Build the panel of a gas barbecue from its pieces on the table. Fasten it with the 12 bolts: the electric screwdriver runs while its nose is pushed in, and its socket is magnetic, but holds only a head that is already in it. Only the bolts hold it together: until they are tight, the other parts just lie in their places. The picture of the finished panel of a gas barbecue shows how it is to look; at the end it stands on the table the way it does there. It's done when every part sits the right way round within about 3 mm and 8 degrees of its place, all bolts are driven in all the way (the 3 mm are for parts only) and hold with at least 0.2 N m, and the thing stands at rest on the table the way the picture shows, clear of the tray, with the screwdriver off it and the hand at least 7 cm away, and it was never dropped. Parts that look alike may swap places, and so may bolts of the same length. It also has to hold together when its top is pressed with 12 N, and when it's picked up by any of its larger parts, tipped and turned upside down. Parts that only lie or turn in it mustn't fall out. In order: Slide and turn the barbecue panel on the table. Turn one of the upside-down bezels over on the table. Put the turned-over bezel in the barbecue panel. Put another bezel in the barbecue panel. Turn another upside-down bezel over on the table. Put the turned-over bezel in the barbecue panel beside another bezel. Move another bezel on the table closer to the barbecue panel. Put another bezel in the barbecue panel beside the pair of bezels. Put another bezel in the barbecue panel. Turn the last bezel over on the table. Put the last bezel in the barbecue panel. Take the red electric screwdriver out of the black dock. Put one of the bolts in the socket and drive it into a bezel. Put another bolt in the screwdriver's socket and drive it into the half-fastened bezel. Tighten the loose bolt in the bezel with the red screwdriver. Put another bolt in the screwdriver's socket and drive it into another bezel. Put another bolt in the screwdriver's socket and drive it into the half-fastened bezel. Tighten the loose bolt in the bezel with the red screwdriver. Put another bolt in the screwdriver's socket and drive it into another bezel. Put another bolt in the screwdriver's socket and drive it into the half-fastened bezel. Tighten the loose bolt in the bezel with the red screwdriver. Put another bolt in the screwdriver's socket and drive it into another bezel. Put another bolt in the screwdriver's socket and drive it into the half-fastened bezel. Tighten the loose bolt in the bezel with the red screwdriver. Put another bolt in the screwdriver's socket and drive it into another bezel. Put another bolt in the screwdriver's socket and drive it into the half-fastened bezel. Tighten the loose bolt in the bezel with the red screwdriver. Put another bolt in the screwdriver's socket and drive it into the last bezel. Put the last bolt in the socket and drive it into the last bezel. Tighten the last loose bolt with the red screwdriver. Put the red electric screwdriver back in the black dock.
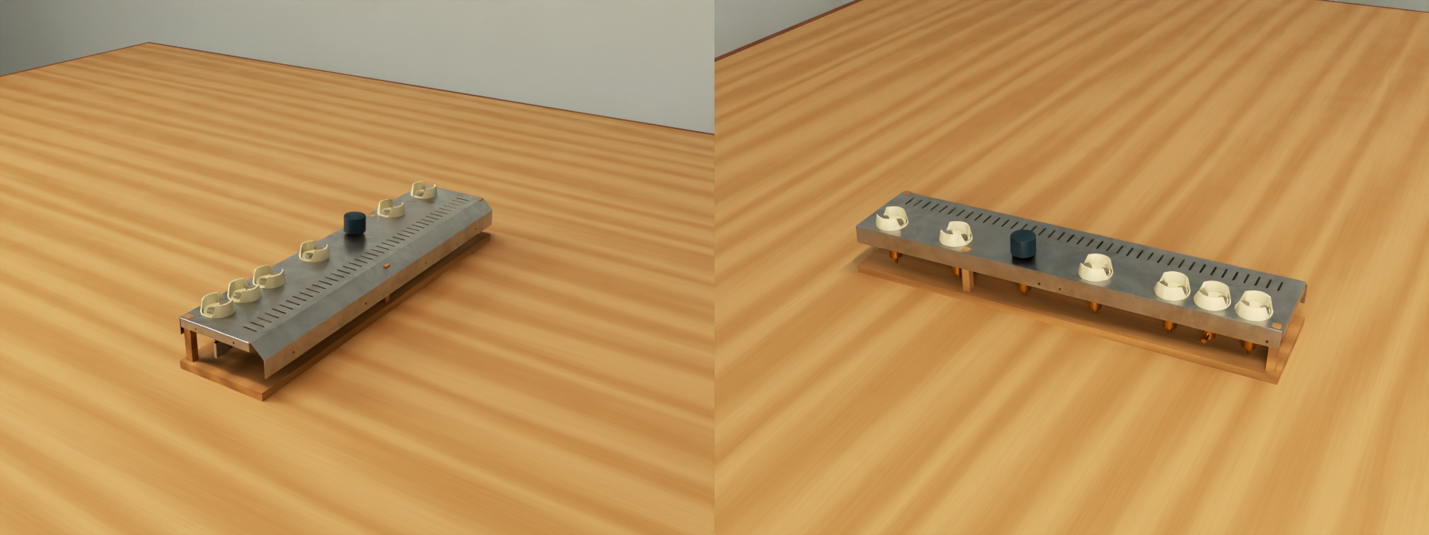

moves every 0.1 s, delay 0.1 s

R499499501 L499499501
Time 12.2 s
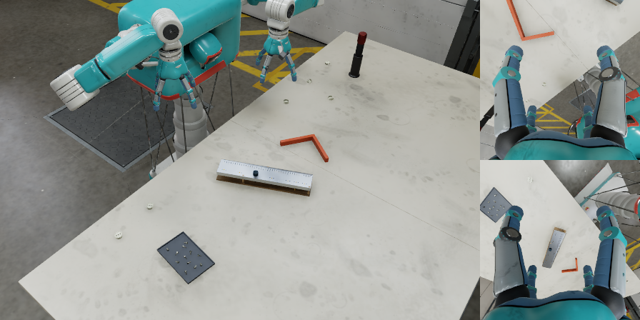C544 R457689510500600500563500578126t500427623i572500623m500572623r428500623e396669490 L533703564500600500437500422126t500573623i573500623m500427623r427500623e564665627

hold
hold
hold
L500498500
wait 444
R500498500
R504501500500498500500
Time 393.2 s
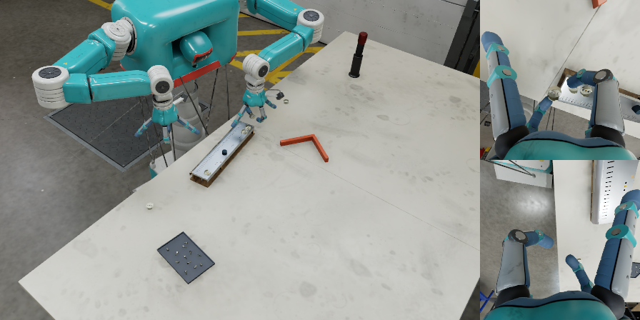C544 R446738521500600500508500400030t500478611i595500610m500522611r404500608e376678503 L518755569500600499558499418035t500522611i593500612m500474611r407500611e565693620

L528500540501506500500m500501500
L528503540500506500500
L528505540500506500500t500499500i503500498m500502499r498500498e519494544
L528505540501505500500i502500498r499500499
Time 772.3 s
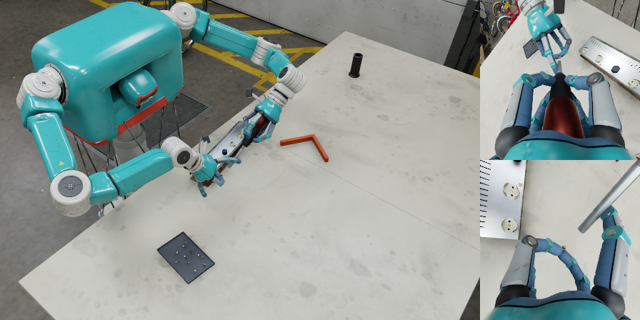C544 R489753489554579529546501411000t500495610i575500622m500506609r424500622e400709434 L512727508442564449427487567022t500519620i518500620m500483619r482500620e526711604

Li473507482r527507481
Li473507482r527507481
Li473507482r527507481
Li473507482r527507481
Li473507482r527507481
Li473507482r527507481
Li473507481r527507481
Li473507481r527507481
Li473507482r527507481
Li473507482r527507481
Li473507481r527507481
Li473507481r527507481
Li473507481r527507481
Li473507482r527507481
Li473507482r527507481
Li473507481r527507481
Li473507481r527507481
Li473507481r527507481
Li473507481r527507481
Li473507481r527507481
Li473507481r527507481
Li473507481r527507481
Li473507481r527507481
Li473507481r527507481
Li473507481r527507481
Li473507481r527507481
Li473507481r527507481
Li473507481r527507481
Li473507481r527507481
Li473507481r527507481
Li473507481r527507481
Li473507481r527507481
Li473507481r527507481
Li473507481r527507481
Li473507481r527507481
Li473507481r527507481
Li473507481r527507481
Li473507481r527507481
Li473507481r527507481
Li473507481r527507481
Li473507481r527507481
Li473507481r527507481
Li473507481r527507481
Li473507481r527507481
Li473507481r527507481
Li473507481r527507481
Li473507481r527507481
Li473507481r527507481
Li473507481r527507481
Li473507481r527507481
Li473507481r527507481
Li473507481r527507481
Li473507481r527507481
Li473507481r527507481
Li473507481r527507481
Li473507481r527507481
Li473507481r527507481
Li473507481r527507481
Li473507481r527507481
Li473507481r527507481
Li473507481r527507481
Li473507481r527507481
Li473507481r527507481
Li473507481r527507481
Li473507481r527507481
Li473507481r527507481
Li473507481r527507481
L497499500i473507481r527507481
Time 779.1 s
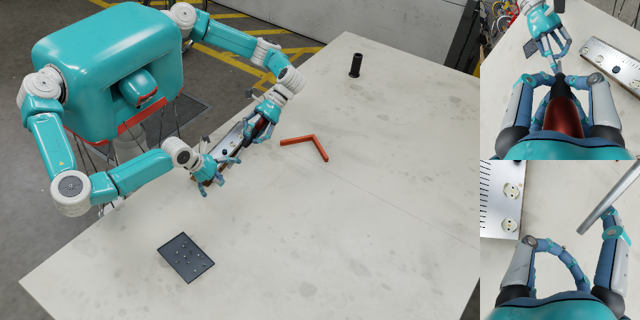C544 R489753489554579529546501411000t500495610i575500622m500506609r424500622e400709434 L512728508442564449427487567022t500519620i518500620m500483619r482500620e525711603

L495501498i473507481r527507481
L493503496i473507481r527507481
L491504495i473507481r527507481
L492504495i473507481r527507481
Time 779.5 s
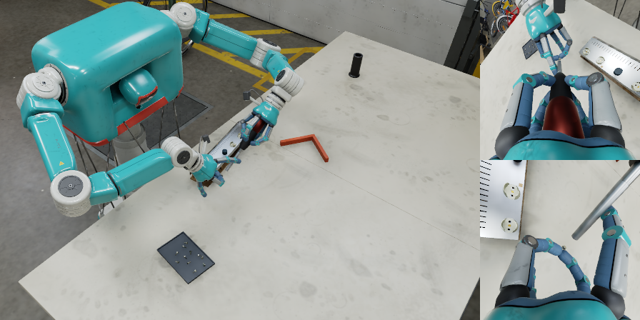C544 R489753489554579529547501411000t500495610i575500622m500506609r424500622e400709434 L510729507443564449426487566022t500518620i518500620m500483619r482500620e525712603

L495503497i473507481r527507481
R499498500 L498501499i473507481r527507481
L499499500i473507481r527507481
Li473507481r527507481
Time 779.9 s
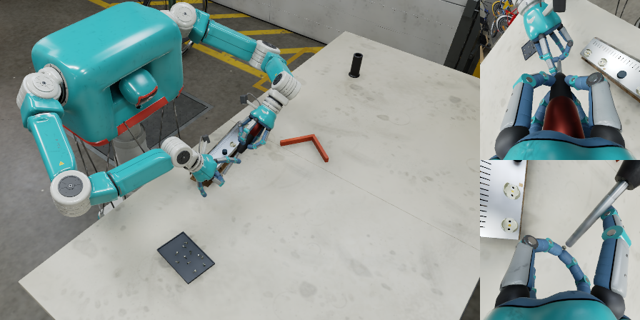C544 R489753489554579529547501412000t500495610i575500622m500506609r424500622e400709434 L508731505443564449426487566022t500518620i518500620m500483619r482500620e524713602

Li473507481r527507481
Li473507481r527507481
Li473507481r527507481
Li473507481r527507481
Li473507481r527507481
Li473507481r527507481
Li473507481r527507481
Li473507481r527507481
Li473507481r527507481
Li473507481r527507481
Li473507481r527507481
Li473507481m500521487r527507481
Li473507481r527507481
Li473507481r527507481
L498499501i473507481r527507481
L496499500i473507481r527507481
L495500499i473507481r527507481
L496501498i473507481r527507481
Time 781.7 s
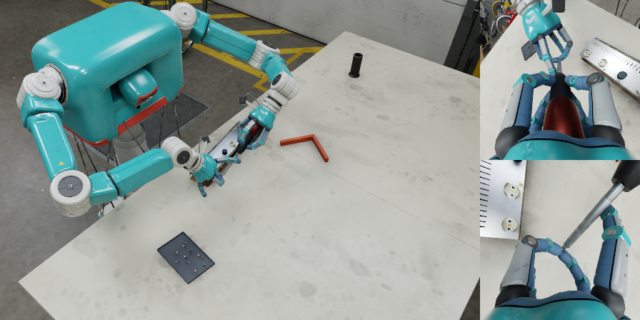C544 R489753489554579529547501412000t500495610i575500622m500506609r424500622e400709434 L507731505443564449426487566022t500518620i518500620m500483619r482500620e524713602

L496501498i473507481r527507481
L496501498i473507481r527507481
L497501498i473507481r527507481
L498500498i473507481r527507481
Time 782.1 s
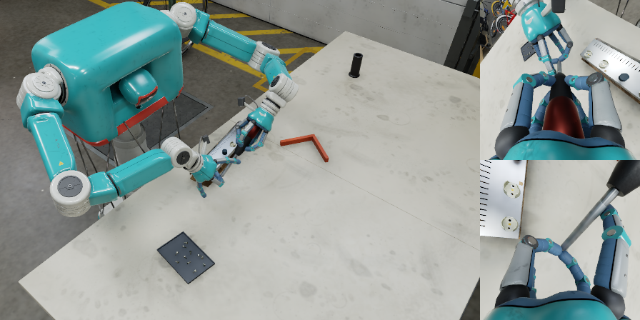C544 R489753489554579529546501411000t500494610i575500622m500506610r424500622e400709434 L506732504443564449426487566022t500518620i517500620m500483619r482500620e524714601

L499499498506493506500i473507481r527507481
L499499499518480517500i473507481r527507481
L498499500526470524500i473507481r527507481
L498499500528467526500i473507481r527507481
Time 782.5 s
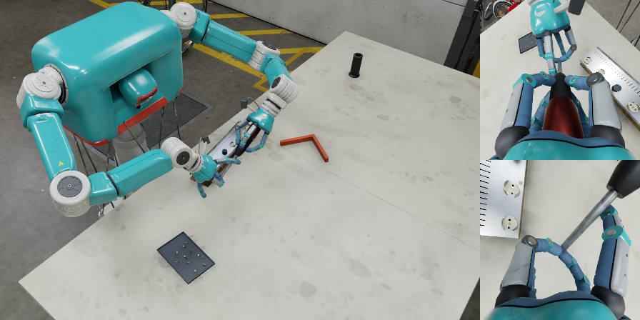C544 R489753488554579529546501411000t500495609i575500622m500506610r424500622e400709433 L506733504442564449419464547022t500518620i517500620m500483619r482500620e524713600

L498499500528466526500i473507481r527507481
Rm500489490 L498499500528466526500i473507481r527507481
L498499500522474521500i473507481r527507481
L498499500511487510500i473507481r527507481
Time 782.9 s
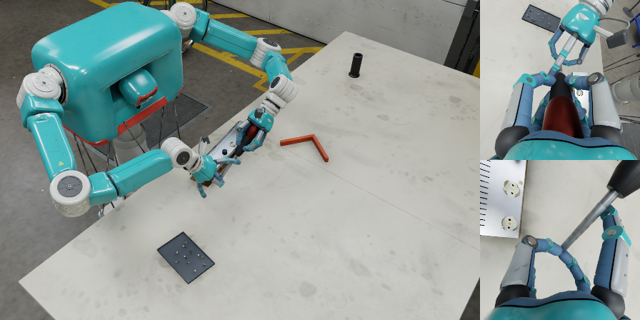C544 R489753488554579529546501411000t500495609i575500622m500506610r424500622e400709433 L506733504443563448433427486022t500518620i517500620m500483619r482500620e525711602

Li473507481r527507481
Li473507481r527507481
Li473507481r527507481
Li473507481r527507481
Li473507481r527507481
L499499500498501499500i473507481r527507481
L499499500491509492500i473507481r527507482
